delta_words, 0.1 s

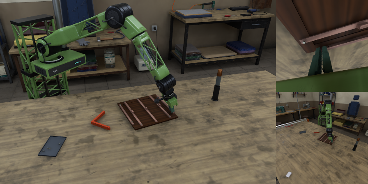R 215 855 1224, 24 96 17, -40 -6 91, 6. Base. Camera 874, 0 50 87, 100 1 0

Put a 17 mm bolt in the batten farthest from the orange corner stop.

R right 0 tipaway 0 close 6 B500500500
